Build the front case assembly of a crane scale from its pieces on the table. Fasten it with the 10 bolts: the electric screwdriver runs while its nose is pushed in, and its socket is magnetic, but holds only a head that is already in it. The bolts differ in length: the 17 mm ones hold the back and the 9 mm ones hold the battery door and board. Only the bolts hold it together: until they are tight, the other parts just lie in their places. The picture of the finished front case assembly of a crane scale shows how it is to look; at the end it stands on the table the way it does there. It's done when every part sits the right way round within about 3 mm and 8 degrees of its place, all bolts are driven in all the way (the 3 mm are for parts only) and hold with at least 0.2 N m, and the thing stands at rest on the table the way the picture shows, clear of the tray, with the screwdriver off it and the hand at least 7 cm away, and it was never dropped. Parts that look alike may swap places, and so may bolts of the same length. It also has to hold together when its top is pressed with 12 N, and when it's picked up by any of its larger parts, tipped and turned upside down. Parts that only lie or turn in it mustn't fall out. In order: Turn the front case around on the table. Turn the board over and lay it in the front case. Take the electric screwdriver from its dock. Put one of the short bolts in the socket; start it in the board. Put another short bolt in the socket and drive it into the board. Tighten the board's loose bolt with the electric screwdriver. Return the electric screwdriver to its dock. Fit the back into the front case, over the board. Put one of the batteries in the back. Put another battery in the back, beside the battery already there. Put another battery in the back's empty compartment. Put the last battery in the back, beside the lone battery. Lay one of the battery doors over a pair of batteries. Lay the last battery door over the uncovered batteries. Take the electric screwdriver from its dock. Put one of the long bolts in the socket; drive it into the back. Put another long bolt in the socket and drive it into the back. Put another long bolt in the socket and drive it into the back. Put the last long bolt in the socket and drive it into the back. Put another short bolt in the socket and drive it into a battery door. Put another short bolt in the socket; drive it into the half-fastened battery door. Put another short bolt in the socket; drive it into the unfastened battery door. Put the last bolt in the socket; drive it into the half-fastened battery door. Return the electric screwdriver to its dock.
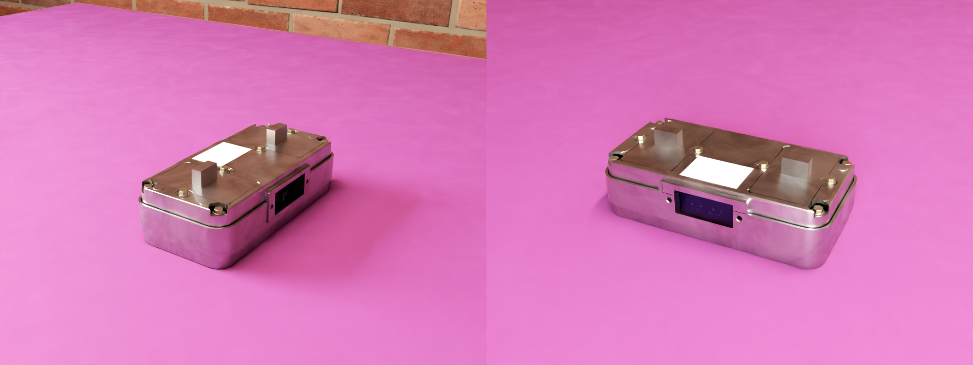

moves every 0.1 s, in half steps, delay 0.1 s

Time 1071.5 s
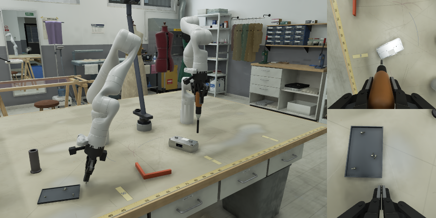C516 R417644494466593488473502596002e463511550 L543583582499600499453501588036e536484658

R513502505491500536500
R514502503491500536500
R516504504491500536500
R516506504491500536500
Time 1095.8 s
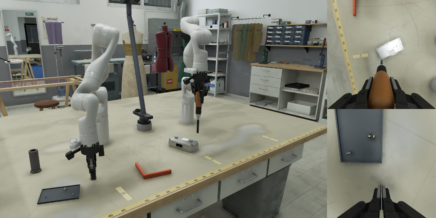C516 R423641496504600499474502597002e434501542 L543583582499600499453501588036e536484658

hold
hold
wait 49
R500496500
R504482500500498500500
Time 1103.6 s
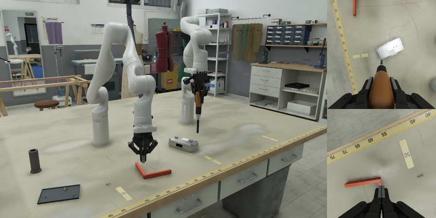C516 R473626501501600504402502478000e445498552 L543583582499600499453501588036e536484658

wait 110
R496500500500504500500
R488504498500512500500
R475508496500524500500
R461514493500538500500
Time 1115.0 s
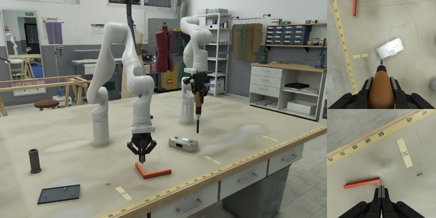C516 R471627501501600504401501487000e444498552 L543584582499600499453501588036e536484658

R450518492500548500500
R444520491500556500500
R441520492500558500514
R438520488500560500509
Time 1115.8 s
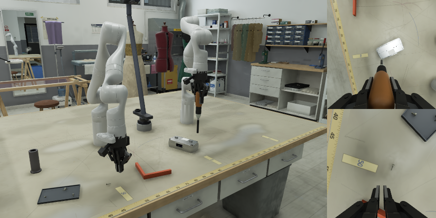C516 R447636497504600502425502566008e440499547 L543583582499600499453501588036e536484659

R454522492500542500500
R467520494498528499500
R483518498500516500500
R492510498
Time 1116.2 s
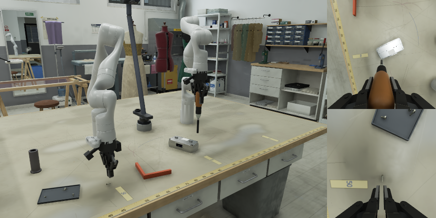C516 R440640495505600501442502582008e439501544 L543583582499600499453501588036e536484659

hold
hold
hold
hold
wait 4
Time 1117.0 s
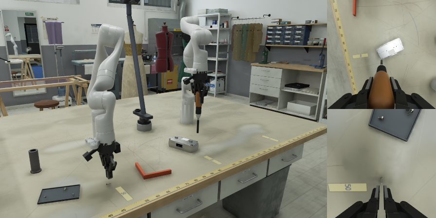C516 R440640495505600501443502582008e439502544 L543583582499600499453501588036e536484658

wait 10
R500508500
R499516502
R498522504500498500500
R500518500
R502512501500498500500
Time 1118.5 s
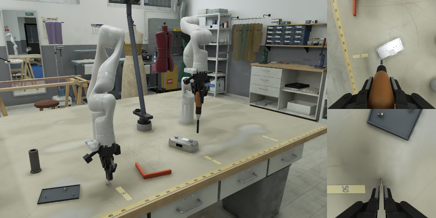C516 R439644495505600501442502581008e439503542 L543584582499600499453501588036e536484658

hold
R500500500
hold
hold
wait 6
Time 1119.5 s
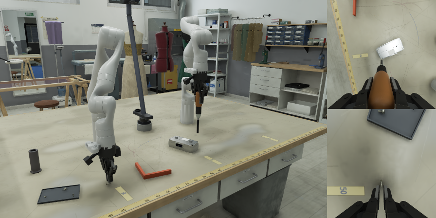C516 R440645496505600501441502581008e440504541 L543584582499600499453501588036e536484658

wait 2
R500502500
hold
R501506503
R502508501
R502510501
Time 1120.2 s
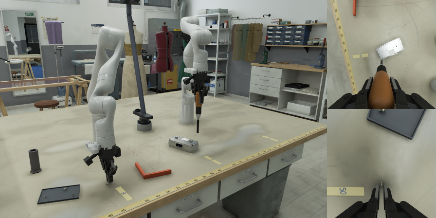C516 R440646496505600501441502581008e440504541 L543584582499600499453501588036e536484658

R500510500
R500510500
R499510502
R500506500
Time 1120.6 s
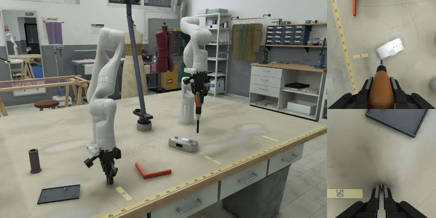C516 R440648496505600501441502581008e440505540 L543583582499600499453501588036e536484658

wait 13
R498502499
R498500499
R498498499
R496498498
R497500496
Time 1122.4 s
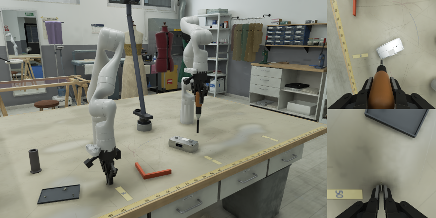C516 R440648496505600501441502581008e440505540 L543583582499600499453501588036e536484658

R498502499
R500504500
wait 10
R500502500500500500495
hold
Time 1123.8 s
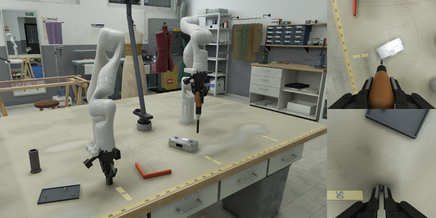C516 R439648495505600501441502581008e440505539 L543583582499600499453501588036e536484658

hold
hold
hold
R499502502
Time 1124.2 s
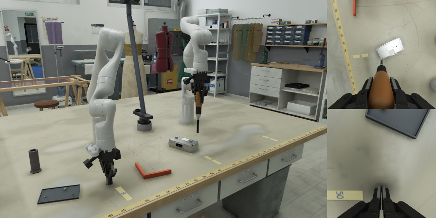C516 R439648495505600501441502581002e440505539 L543583582499600499453501588036e536484658

hold
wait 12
R499498502
R499494502
R501484498
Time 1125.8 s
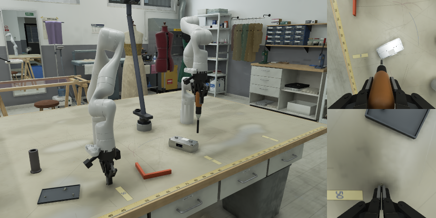C516 R439648496504600501441502581002e440505540 L543584582499600499453501588036e536484658

R502476496
R501472498
R500472500
R501480498
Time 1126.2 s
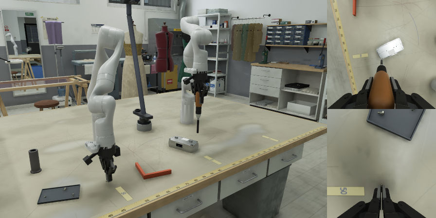C516 R439643495505600501442502581002e439502543 L543583582499600499453501588036e536484658

hold
R500500500
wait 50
R502496501
R501484503500496500500
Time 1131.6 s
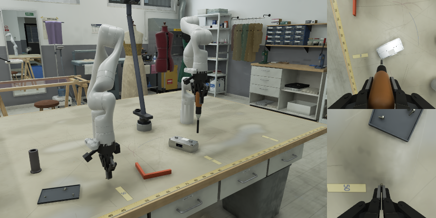C516 R439641495505600501441502581002e439502543 L543584582499600499453501588036e536484658

R503476506500488500500
R509482518500468500500
R516494531500446500500
R518500534500436500500
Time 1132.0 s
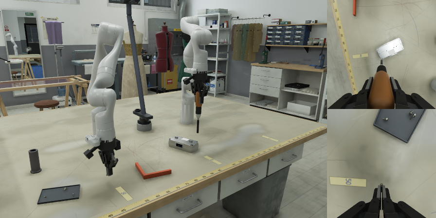C516 R441638498505600502428502570002e437498547 L543584582499600499453501588036e536484658

R519502537500434500500
R521500538500432500500
R521500538500432500500
R521500538500432500500
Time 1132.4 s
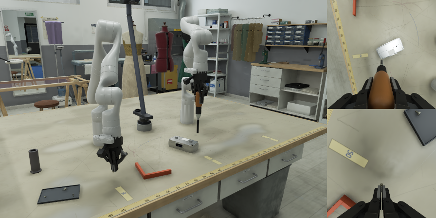C516 R444638506503600503404502526002e435496550 L543584582499600499453501588036e536484658

R521500538500432500500
R522498536500432500500
R521500538502432501500
R519500537500432500500
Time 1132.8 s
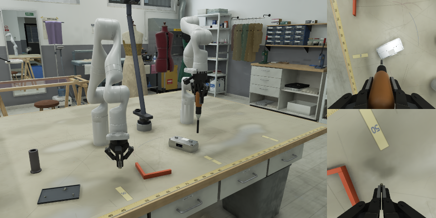C516 R448638514500600505403502475002e433494552 L543584582499600499453501588036e536484658

R519500537501434498500
R519500537501434498500
R519500537500432500500
R521502538500432500500
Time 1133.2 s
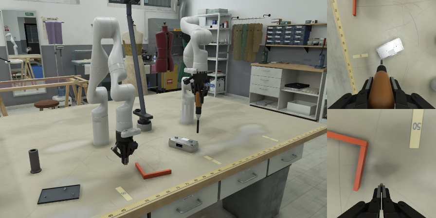C516 R452638521498600504428502431002e432492554 L543584582499600499453501588036e536484658

R524500537500432500500
R521500538500432500500
R522500536499432497500
R522502541500434496500
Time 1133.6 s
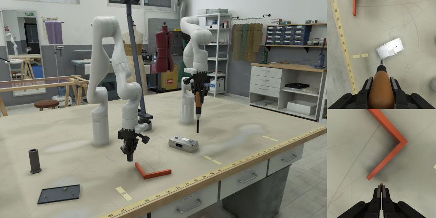C516 R457638529496600503472502404002e431491556 L543584582499600499453501588036e536484658

R523500543500434491500
R524500546502434488500
R526500545505436482500 L497498501
R526500545507444479500 L487498500
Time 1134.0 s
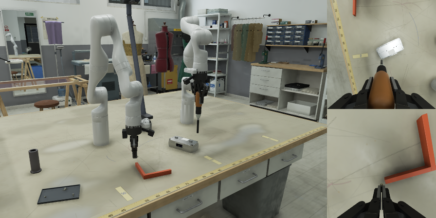C516 R462638537502600503522502402002e425490555 L543584582499600499453501588036e536484659

R524502544509450478500 L476496499
R524502546515454476500 L462496499
R525502547519460472500 L452496498
R525502547522464471500 L440496498
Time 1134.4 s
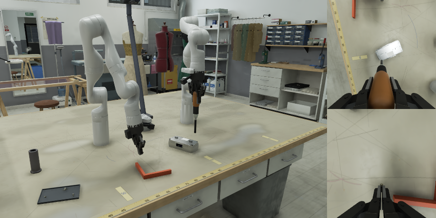C516 R468638547516598513557502418002e412495544 L537583582499600499453501588036e533484659

R528502550531468466500 L429494497
R531500554539470464500 L416494497
R531500557543476459500 L404494498
R532498555548484460500 L405496496498502499500
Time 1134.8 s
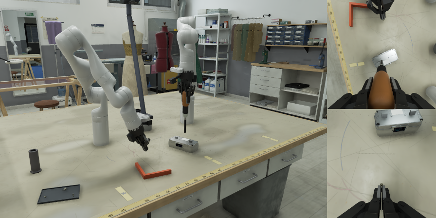C516 R474639558533586540576502435002e390517522 L520583582499600499453501588036e527485658

R530498551552490461500 L408496495
R528496546552496461500 L410496496
R526496545552498461500 L411494497
R526496545551500463500 L418498498
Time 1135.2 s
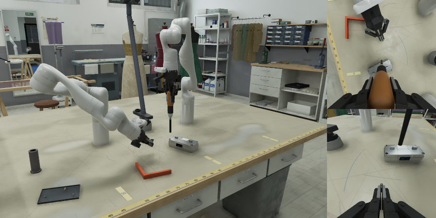C516 R481638569550555567580501441002e371560507 L500582581500600498454502589036e520488656

R523496543547500466500 L429504497
R519496532538500475500 L454514497
R512498520524500483500 L479518498
R506500510513500493500 L494510499
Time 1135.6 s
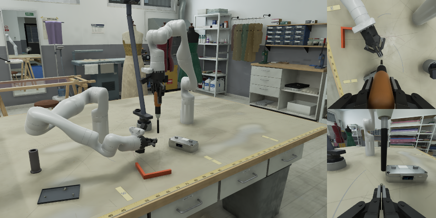C516 R485638577558520579581500441002e365594509 L488584580500600498454502589036e515490653

R501500503504500497500
hold
hold
hold
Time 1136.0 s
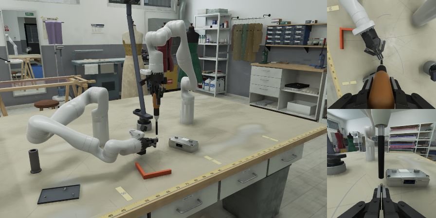C516 R486638578558517580581500441002e365596509 L487585580500600498454501589036e515490653

hold
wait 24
L500500500500508500500
L499500497500522500500
L499500497500530500500
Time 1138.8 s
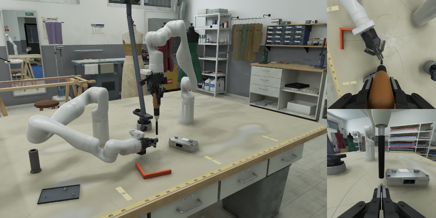C516 R486638578558517580581500441002e365596509 L487585580500600498458501591036e515490653

L500500500500534500500
L499500502500536500500
L500500500500534500500
L500500500500534500500
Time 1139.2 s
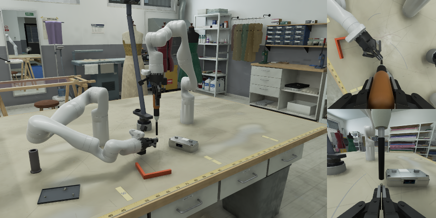C516 R486638578558517580581500441002e365596509 L487586580499600498483501598036e517490652

L500500500500534500500
L500502500500534500500
L500500500500534500500
L500500500500534500500
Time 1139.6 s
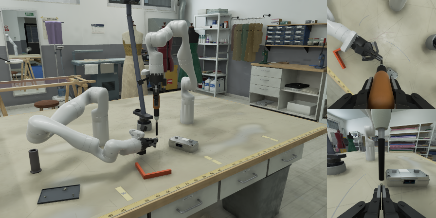C516 R486638578558517580581500441002e365596509 L487586580499600499508501600036e518490651

L500500500499534502500
L500500500499534502500
L502500501500534500500
L499500502500536500500
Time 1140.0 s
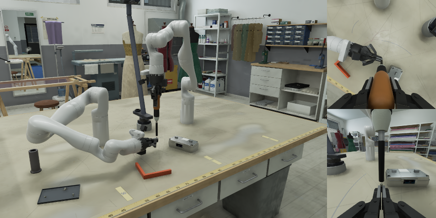C516 R486638578558517580581500441002e365596509 L487587580498600499534502594036e520490651

L500502500500534500500
L500500500500526500500
hold
hold
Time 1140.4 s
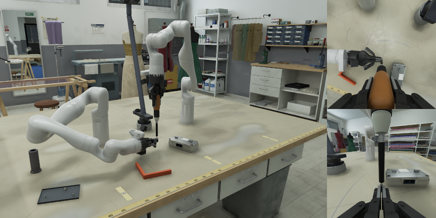C516 R486638578558517580581500441002e365596509 L486587580498600499553502585036e521490650

hold
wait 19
L500500500
L502502501499500502500
L502504501
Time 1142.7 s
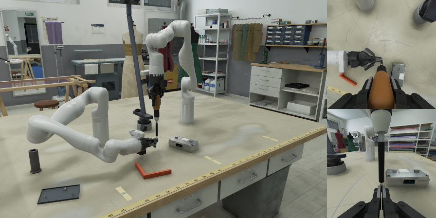C516 R486638578558517580581500441002e365596509 L486587580498600499553502585036e522490650

L502504501
L500504500
L500504500
L500502500
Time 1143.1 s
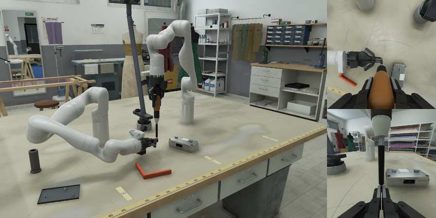C516 R486638578558517580581500441002e365596509 L487589580497600499553502585036e522490650

hold
hold
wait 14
L500498500500494500500
L500498500500480500500
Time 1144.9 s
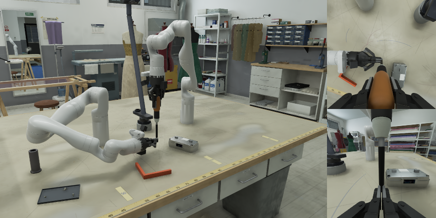C516 R486638578558517580581500441002e365596509 L487589581497600499553502585036e522490650

L500498500500468500500
L498500499500464500500
L498500499500464500500
L500500500500464500500
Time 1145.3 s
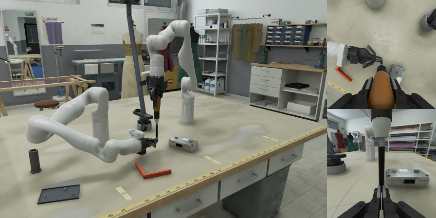C516 R486638578558517580581500441002e365596509 L487589580498600498532502595036e520490651

L500498500500464500500
L499498502500464500500
L500498500500464500500
L500500500500464500500
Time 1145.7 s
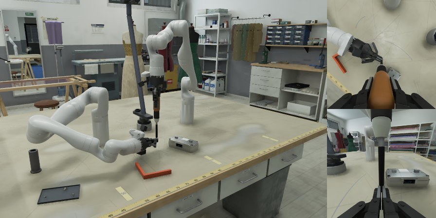C516 R486638578558517580581500441002e365596509 L487589580498600498505502600036e518490652

L500500500500464500500
L500500500500464500500
L499500502500464500500
L500498500501464498500
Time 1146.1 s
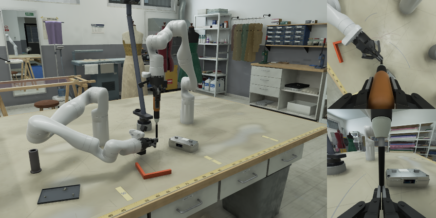C516 R486638578558517580581500441002e365596509 L487589580499600497478502597036e516490653

L500498500500464500500
L498500499500464500500
L498500499500464500500
hold
